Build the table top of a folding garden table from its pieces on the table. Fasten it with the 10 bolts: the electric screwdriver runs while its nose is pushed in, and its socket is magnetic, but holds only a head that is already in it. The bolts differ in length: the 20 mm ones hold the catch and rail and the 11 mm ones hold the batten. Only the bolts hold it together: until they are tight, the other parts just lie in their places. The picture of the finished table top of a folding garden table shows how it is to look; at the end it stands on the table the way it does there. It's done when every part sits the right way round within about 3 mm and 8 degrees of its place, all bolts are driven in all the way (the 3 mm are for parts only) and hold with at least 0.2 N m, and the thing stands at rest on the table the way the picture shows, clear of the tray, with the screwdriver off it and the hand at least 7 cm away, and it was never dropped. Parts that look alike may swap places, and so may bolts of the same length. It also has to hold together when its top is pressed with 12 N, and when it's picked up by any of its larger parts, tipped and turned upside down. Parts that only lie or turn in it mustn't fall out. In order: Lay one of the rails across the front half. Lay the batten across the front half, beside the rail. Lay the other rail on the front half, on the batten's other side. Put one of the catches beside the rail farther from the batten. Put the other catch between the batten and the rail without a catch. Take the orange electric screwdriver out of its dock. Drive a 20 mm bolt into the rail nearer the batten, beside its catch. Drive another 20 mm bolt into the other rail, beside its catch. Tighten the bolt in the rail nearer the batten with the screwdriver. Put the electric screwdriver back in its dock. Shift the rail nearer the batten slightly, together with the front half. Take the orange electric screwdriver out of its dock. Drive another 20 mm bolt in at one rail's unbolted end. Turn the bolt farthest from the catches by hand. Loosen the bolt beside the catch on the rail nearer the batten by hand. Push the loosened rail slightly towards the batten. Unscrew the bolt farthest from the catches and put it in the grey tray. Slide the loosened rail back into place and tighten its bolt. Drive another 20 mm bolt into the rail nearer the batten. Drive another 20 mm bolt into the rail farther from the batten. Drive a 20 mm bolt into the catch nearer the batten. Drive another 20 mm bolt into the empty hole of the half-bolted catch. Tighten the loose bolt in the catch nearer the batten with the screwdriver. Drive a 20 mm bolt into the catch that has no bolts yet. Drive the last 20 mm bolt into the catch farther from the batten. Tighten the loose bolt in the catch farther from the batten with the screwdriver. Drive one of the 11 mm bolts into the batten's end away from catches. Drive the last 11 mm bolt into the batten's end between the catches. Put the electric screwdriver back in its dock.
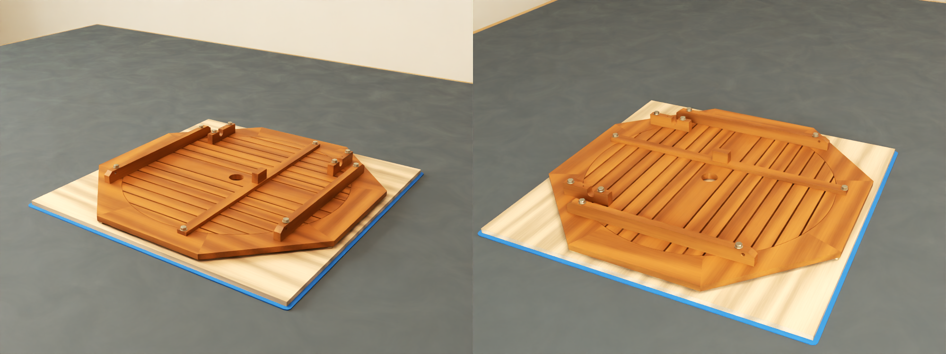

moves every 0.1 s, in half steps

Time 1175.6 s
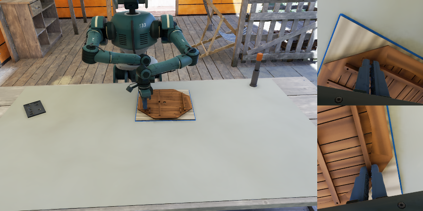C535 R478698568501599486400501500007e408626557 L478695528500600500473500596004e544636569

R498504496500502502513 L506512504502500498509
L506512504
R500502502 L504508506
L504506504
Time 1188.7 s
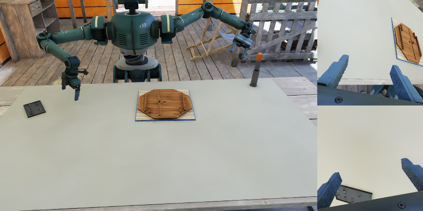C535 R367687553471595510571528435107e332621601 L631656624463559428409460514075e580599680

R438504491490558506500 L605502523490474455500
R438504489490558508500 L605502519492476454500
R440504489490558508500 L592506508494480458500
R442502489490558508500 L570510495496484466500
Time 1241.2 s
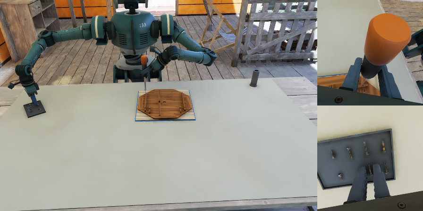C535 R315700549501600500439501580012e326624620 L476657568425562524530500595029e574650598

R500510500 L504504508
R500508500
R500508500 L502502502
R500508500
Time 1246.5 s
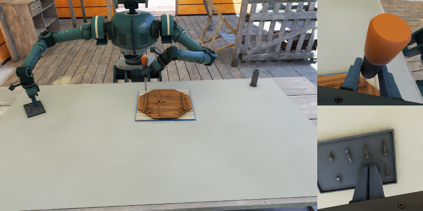C535 R315702549500600500439501580002e326625620 L477659569425562524530500595029e575651600

L500506500
L500508500
L500510500
L500508500
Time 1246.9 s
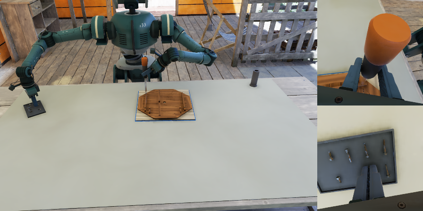C535 R315702549500600500439501580002e326625620 L477661569425562524530500595029e575651600

L500508500
L500508500
L500508500
L500508500
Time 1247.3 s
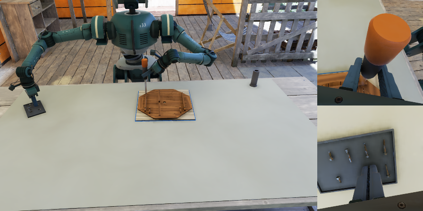C535 R315702549500600500439501580002e326625620 L477663569426562524530499595029e575652601

L500508500
L500498500
L500498500
hold
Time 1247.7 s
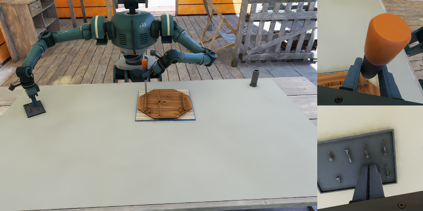C535 R315702549500600500439500580002e326625620 L477663568426562524530499595029e575652601

hold
hold
hold
hold
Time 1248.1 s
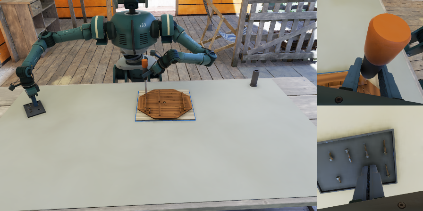C535 R315702549500600500439501580002e326625620 L477663569426562524530499595029e575652601

hold
hold
hold
hold
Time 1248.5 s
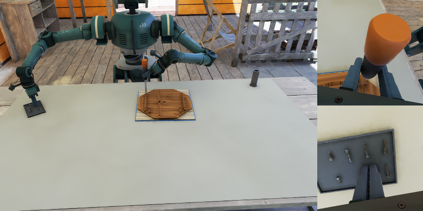C535 R315702549500600500439501580002e326625620 L477663569426562524530499595029e575652601

hold
L500500500
L500504500
L500508500
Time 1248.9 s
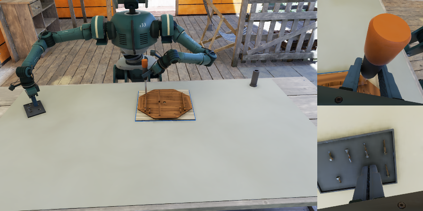C535 R315702549500600500439501580002e326625620 L477663569425562524530500595029e575652601

hold
L500508500
hold
hold
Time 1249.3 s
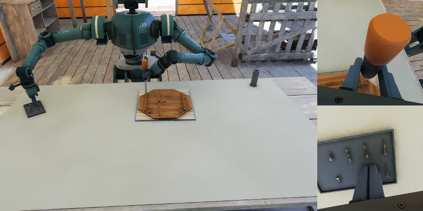C535 R315702549500600500439501580002e326625620 L477664569425562524530500595029e575652602

L498508500
hold
hold
hold
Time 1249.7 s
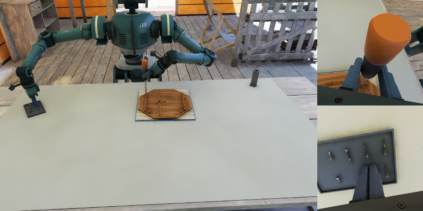C535 R315702549500600500439501580002e326625620 L477664569425562524530499595029e575652601

L500508500
hold
hold
hold
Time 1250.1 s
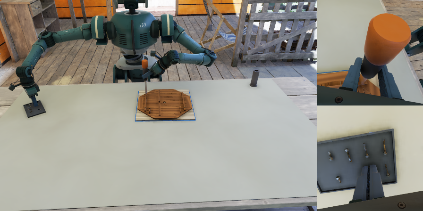C535 R315702549500600500439501580002e326625620 L477664569425562524530499595029e575652602

hold
L498508500
hold
hold
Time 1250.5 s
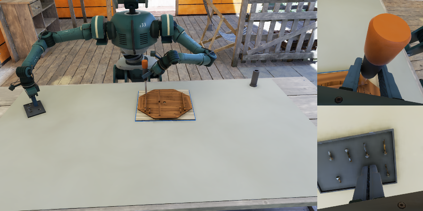C535 R315702549500600500439501580002e326625620 L477664569425562524530499595029e575652602

hold
L498508500
hold
hold
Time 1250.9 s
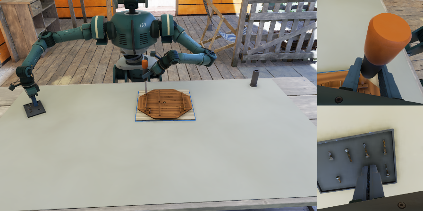C535 R315702549500600500439501580002e326625620 L477664568426562524530499595029e575652602

hold
hold
hold
L498508500
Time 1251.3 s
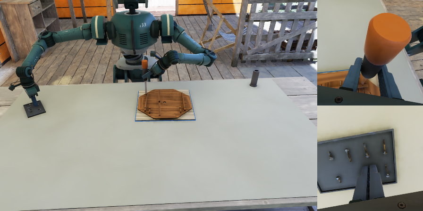C535 R315702549500600500439501580002e326625620 L477664568426562524530499595029e575652602

hold
hold
hold
hold
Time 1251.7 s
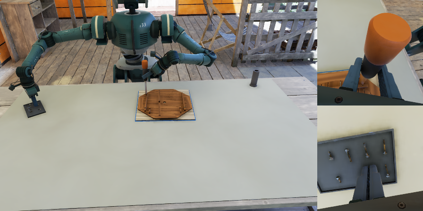C535 R315702549500600500439501580002e326625620 L477665568426562524530499595029e575653602

L498508502
hold
hold
hold
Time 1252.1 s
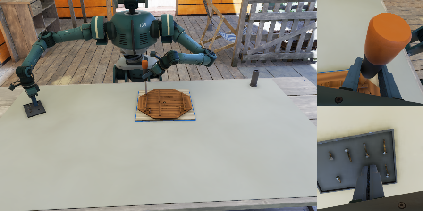C535 R315702549500600500439501580002e326625620 L477665569426563524530500595029e575653602

hold
L498508500
hold
hold
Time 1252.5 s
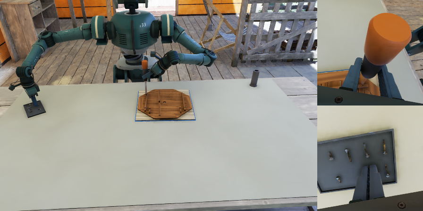C535 R315702549500600500439501580002e326625620 L477665568426562524530499595029e575653602

hold
hold
hold
hold
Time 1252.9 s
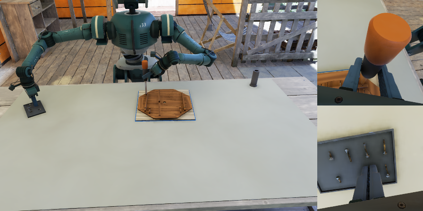C535 R315702549500600500439501580002e326625620 L477665568426562524530499595029e575653602

L498508500
hold
hold
hold
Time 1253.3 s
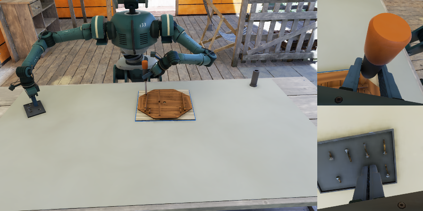C535 R315702549500600500439501580002e326625620 L477665568426562524530499595029e575653602

hold
L498508502
hold
hold
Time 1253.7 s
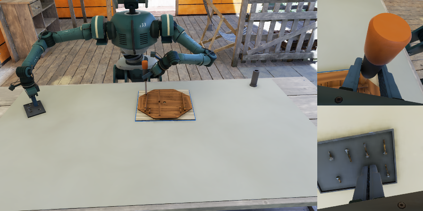C535 R315702549500600500439501580002e326625620 L477665569426562524530500595029e575653602

hold
L498508500
hold
hold
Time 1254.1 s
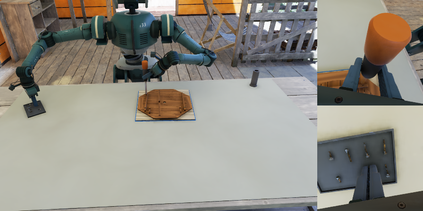C535 R315702549500600500439501580002e326625620 L477665568426562524530499595029e575653602

hold
hold
hold
hold
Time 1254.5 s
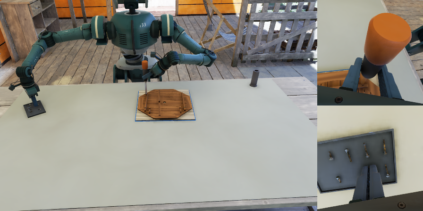C535 R315702549500600500439501580002e326625620 L477665568426562524530499595029e575653602

L498508500
hold
hold
hold
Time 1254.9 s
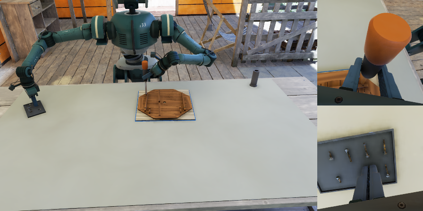C535 R315702549500600500439501580002e326625620 L477666568426562524530499595029e575653602

hold
hold
hold
hold
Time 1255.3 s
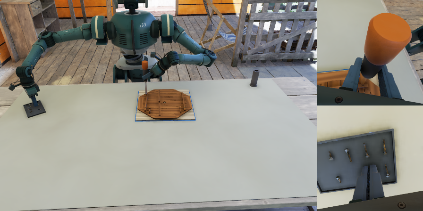C535 R315702549500600500439501580002e326625620 L477666568426562524530499595029e575653602

hold
hold
Le482534507
hold
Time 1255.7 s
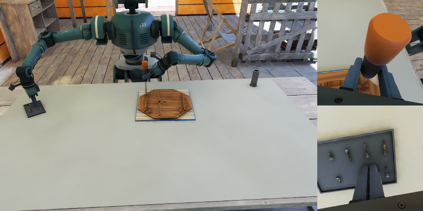C535 R315702549500600500439501580002e326625620 L477666568426562524530499595029e573655602

L498508500
L498508500
hold
L498508502
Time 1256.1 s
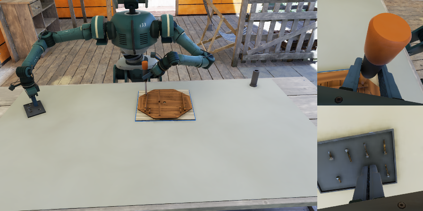C535 R315702549500600500439501580002e326625620 L477666568426562524530499595029e573657603

hold
hold
hold
hold
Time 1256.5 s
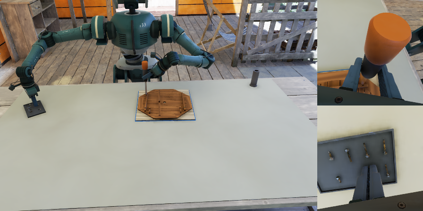C535 R315702549500600500439501580002e326625620 L477666569425562523530500596029e573657603

hold
hold
hold
hold
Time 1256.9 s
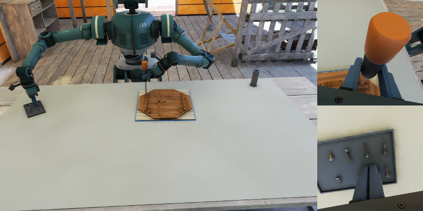C535 R315702549500600500439501580002e326625620 L477666569425562523529499596029e573657603

hold
L500508500
hold
hold
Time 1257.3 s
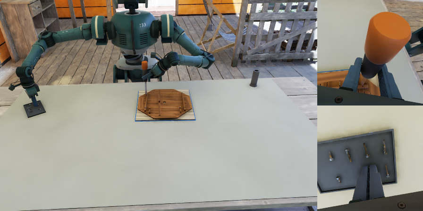C535 R315702549500600500439501580002e326625620 L477666568425562523529499596029e573657603

hold
L500510500
hold
L500508500
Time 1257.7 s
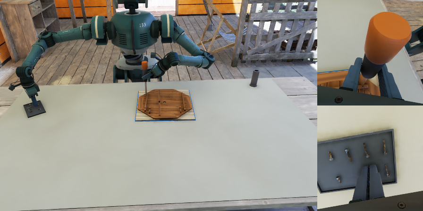C535 R315702549500600500439501580002e326625620 L477666569425562524530499595029e573657603

hold
hold
hold
hold
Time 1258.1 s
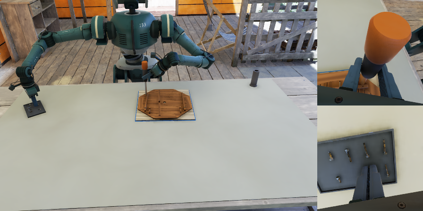C535 R315702549500600500439501580002e326625620 L477666569425562524530500595029e573657603

hold
hold
hold
hold
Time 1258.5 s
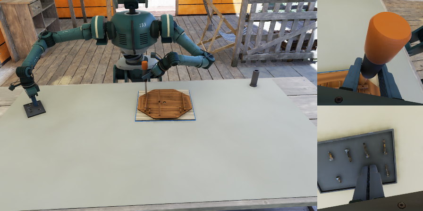C535 R315702549500600500439501580002e326625620 L477666569425562524530500595029e573657603

hold
hold
hold
hold
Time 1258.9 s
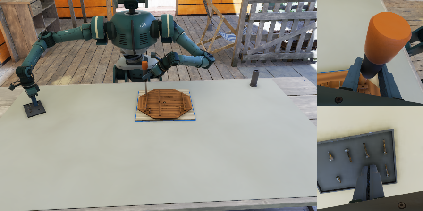C535 R315702549500600500439501580002e326625620 L477666569425562524530500595029e573657603

hold
hold
hold
hold
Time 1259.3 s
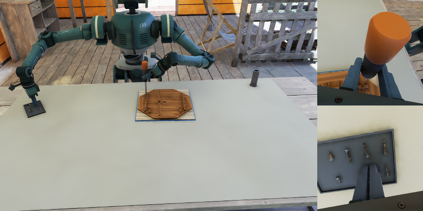C535 R315702549500600500439501580002e326625620 L477666569425562524530500595029e573657603

hold
hold
hold
hold
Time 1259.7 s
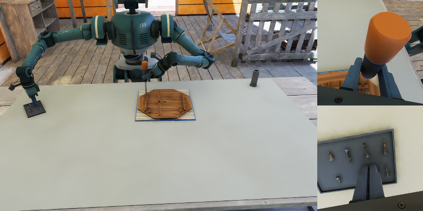C535 R315702549500600500439501580002e326625620 L477666569425562524530500595029e573657603

hold
hold
hold
hold
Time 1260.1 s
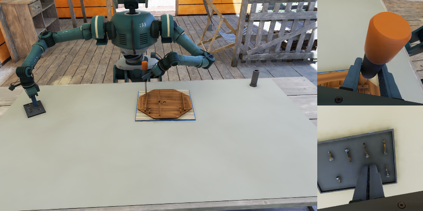C535 R315702549500600500439501580002e326625620 L477666569425562524530500595029e573657603

hold
hold
hold
hold
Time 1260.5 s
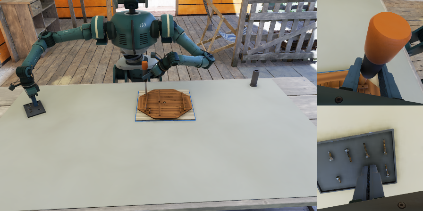C535 R315702549500600500439501580002e326625620 L477666569425562524530500595029e573657603

hold
hold
hold
hold
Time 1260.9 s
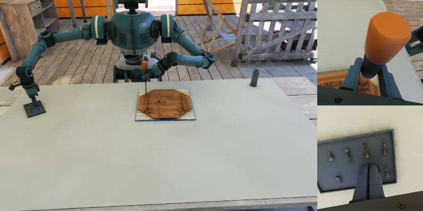C535 R315702549500600500439501580002e326625620 L477666569425562524530500595029e573657603

hold
hold
hold
hold
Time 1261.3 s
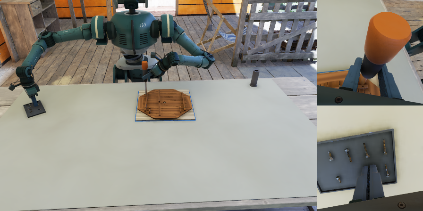C535 R315702549500600500439501580002e326625620 L477666569425562524530500595029e573657603

L500506500
L500498500
L500486498
L500470494
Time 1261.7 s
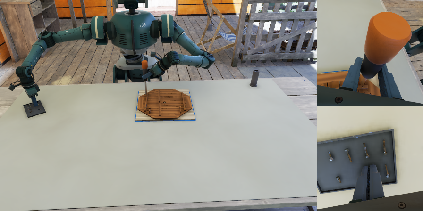C535 R315702549501600500440500580002e326625620 L477665569425562524530499595029e573657603

L499452484
L497448470
L498454454
L497464440
